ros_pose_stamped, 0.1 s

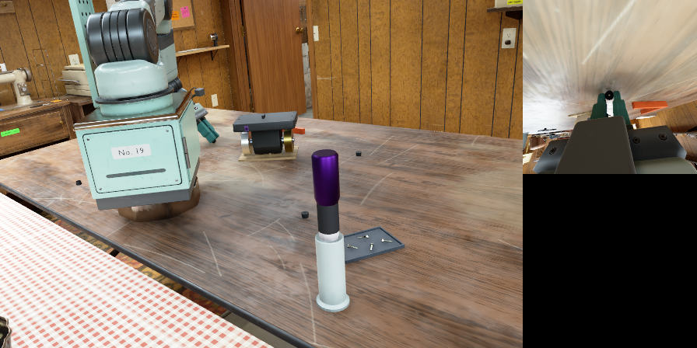R 100 469 26, 58 -23 -78, 37 93 0, 15. Camera 243 -975 408, 0 94 -35, 99 -4 -10
pose: {position: {x: 0.1002, y: 0.4690, z: 0.0255}, orientation: {x: 0.176, y: 0.927, z: -0.061, w: 0.324}}
gripper: {position: 0.0148}

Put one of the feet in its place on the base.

pose: {position: {x: 0.0962, y: 0.4701, z: 0.0236}, orientation: {x: 0.168, y: 0.884, z: -0.082, w: 0.428}}
gripper: {position: 0.0100}
